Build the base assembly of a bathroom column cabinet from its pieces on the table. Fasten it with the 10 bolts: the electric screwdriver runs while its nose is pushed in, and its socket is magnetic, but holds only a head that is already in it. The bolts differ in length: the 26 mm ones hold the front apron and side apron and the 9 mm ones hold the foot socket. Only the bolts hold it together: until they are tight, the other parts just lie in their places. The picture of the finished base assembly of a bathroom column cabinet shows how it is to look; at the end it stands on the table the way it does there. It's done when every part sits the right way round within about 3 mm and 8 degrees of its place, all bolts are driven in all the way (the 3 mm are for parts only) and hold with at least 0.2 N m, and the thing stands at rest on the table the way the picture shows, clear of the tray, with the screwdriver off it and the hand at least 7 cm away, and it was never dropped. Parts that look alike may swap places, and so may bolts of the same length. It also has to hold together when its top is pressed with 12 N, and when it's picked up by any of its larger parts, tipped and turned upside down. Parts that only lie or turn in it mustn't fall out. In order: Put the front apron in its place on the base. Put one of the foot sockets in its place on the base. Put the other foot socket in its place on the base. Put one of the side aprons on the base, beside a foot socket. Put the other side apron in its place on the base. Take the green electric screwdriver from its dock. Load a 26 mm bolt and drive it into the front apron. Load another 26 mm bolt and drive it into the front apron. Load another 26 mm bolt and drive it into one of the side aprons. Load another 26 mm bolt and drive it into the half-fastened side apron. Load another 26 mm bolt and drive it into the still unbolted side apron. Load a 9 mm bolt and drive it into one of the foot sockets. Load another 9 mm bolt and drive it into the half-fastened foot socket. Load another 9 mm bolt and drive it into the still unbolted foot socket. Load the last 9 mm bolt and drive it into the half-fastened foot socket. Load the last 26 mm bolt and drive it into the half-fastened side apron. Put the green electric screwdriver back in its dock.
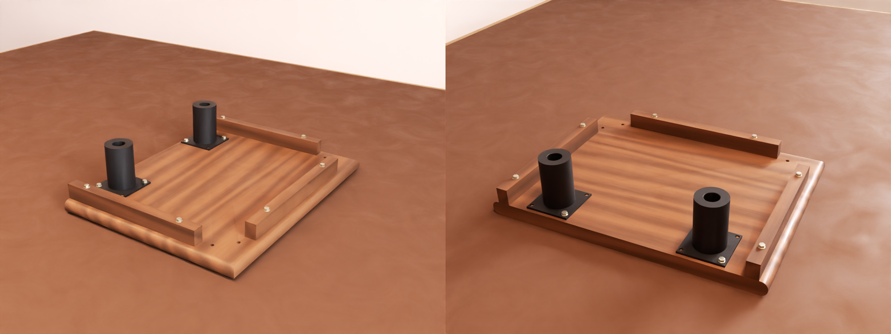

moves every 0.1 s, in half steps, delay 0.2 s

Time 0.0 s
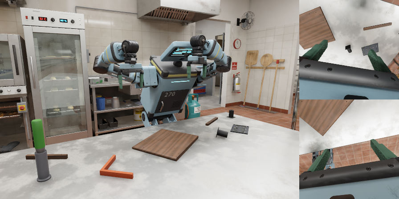C511 R477534507500600500412500452110e424502558 L574525542500600500588500548110e630504583

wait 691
L503504504500502500486
L507512508500508500500e518494509
L517524515500514500472e535488519
L530538526500522500500e551492527
L541554535500530500485e565496536
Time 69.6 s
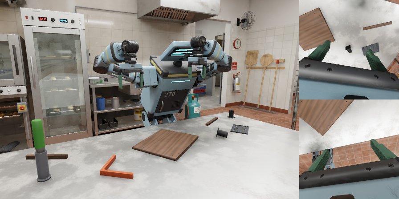C511 R477534507500600500412500452110e424502558 L576526543500600500590500544089e632504584

L548564543500536500500e574492545
L552570548500540500489e573502547
L551574551502542501500
L552576552502542501495
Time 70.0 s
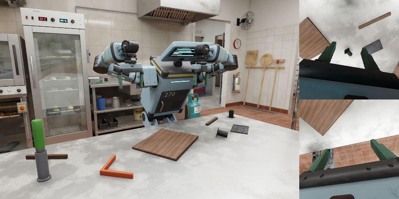C511 R477534507500600500412500452110e424502558 L585539551501600500598500522061e645502591

L553574550500542500500e565548541
L552574552500542500495
L552574552500542500500
L553572550501540498496
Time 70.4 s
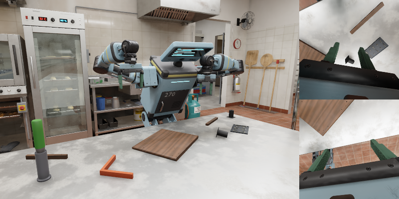C511 R477534507500600500412500452110e424503558 L596555563500600500599500489047e660510600

L551570550501540498500
L551570547502540501500
L548572543502538501500
L541566535501532498500e529536554
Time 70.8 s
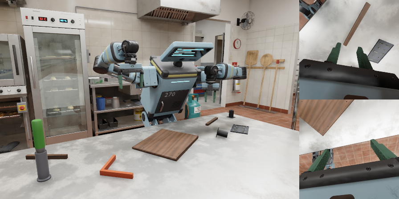C511 R477534507500600500412500452110e424503558 L608571574500600500591500459043e672522612

L532556527501522498500
L520544519500514500503
L508532511
L504514502500502500496
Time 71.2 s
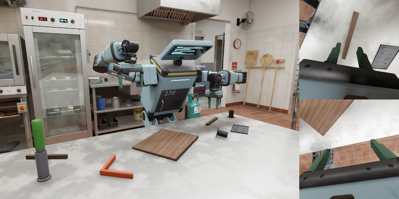C511 R477534507500600500412500453110e423501559 L616585581500600501581500441043e679531623

L501506498
hold
L498500499498500499506
hold
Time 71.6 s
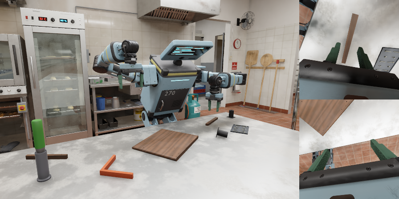C511 R477534507500600500412500452110e423502558 L616588582500600500579500439046e680534626

L500498500500500500500
hold
hold
hold
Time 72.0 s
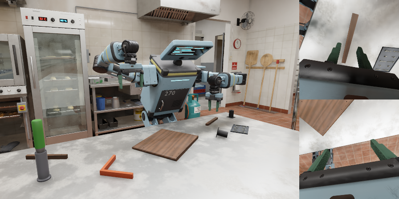C511 R477534507500600500412500452110e423502558 L616588582500600500579500439042e680534625

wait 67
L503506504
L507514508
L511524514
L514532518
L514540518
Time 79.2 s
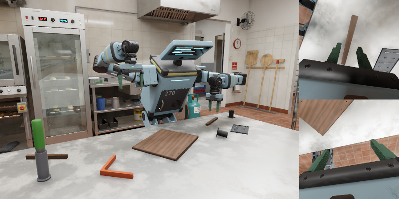C511 R477534507500600500412500452110e423502558 L617590583500600500579500439042e680534627

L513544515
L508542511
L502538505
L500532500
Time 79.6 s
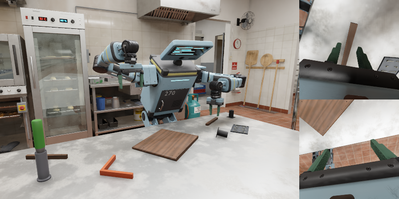C511 R477534507500600500412500452110e423502558 L620599586500600500579500439042e682539632

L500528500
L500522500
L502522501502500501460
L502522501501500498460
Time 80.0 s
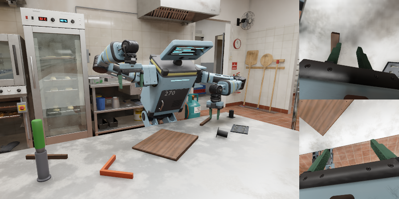C511 R476534507500600500412500452110e423502558 L620604586500600500579500439042e682542633

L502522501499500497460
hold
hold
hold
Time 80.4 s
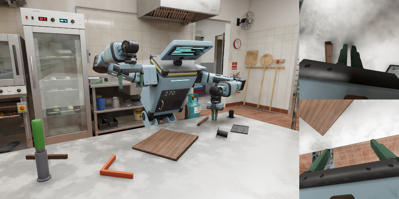C511 R477535507500600500412500452110e423502558 L620607586499600501579501439003e681544633

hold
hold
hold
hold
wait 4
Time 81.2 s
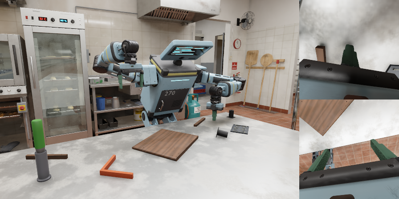C511 R477534507500600500412500452110e423502558 L620607586500600500579500439000e681544633

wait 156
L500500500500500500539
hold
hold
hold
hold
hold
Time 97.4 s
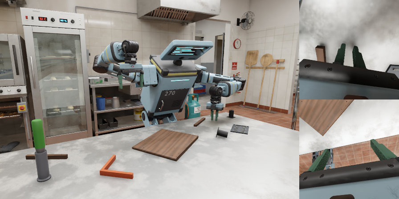C511 R477534507500600500412500452110e423502558 L620607586500600500579500439027e681544633

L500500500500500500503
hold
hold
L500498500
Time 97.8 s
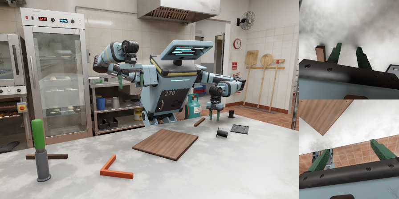C511 R477534507500600500412500452110e423502558 L620607586500600500579500439042e681544633

L500496500
L500486500
L500474500
L496462498e502474492
L489454499
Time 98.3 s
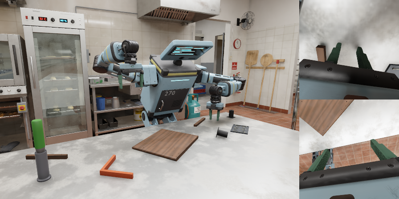C511 R477534507500600500412500452110e423502558 L620606586500600500579500439042e681543633

L476450499502498501500
L460452500
L438460499500496500500
L422466500501494498500
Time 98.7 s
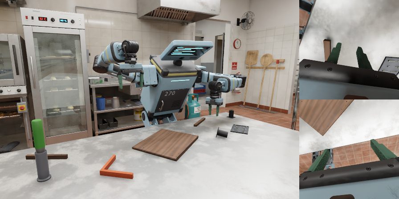C511 R477534507500600500412500452110e423502558 L618596586500600500580500440042e681538630

L411470499501494498500
L409474495500494500500e443484408
L413482495
L424490496502496501500
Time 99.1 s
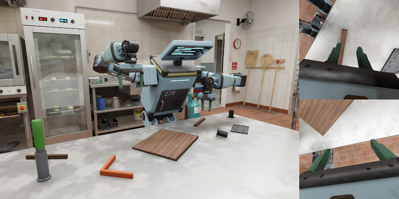C511 R477534507500600500412500452110e423502558 L602588586501600500582499443042e674535613

L443500499
L461508499499498502500
L480514499
L494514499
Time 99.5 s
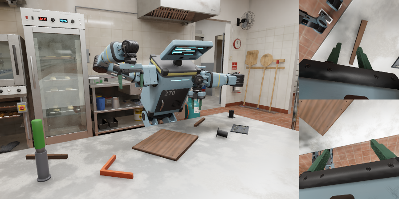C511 R477535507500600500412500452110e423501558 L585586585501600501584500445042e661534598

L498508499
L498502499500500500500
hold
hold
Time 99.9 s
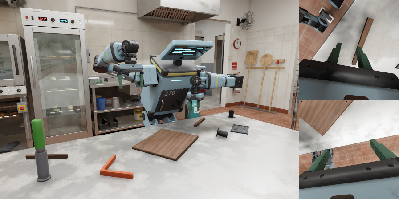C511 R477534507500600500412500452110e423501558 L583588585500600501584500446042e659536596

hold
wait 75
L501502494
L503506486
L502512468
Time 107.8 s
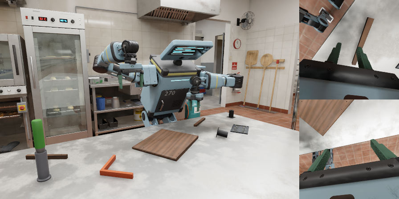C511 R477534507500600500412500452110e423501558 L583588585500600500584500446042e659536595

L504518446
L505524436
L507528436
L507530445
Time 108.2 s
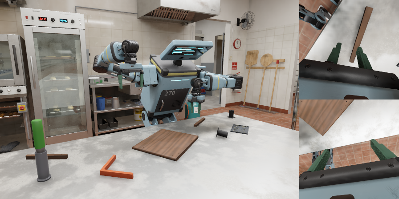C511 R477534507500600500412500452110e423501558 L583591576500600501584500446042e658537595

L504532460
L501534476
L499536488e495512497
L499534497
